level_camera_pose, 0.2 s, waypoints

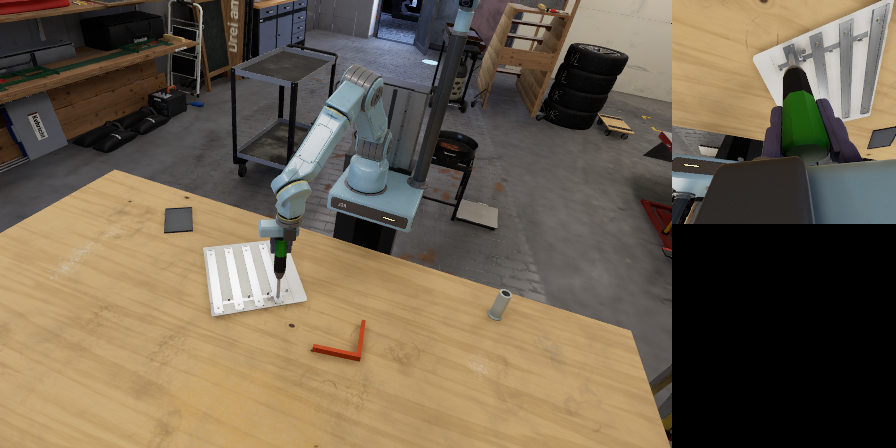R -47 724 865, 0 100 0, -98 0 -19, 33. Base. Camera 1691, 7 58 81, 99 -12 0
R488681466500600500402500481033 B500500500

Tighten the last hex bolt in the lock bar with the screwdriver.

R488682466500600500402500481000
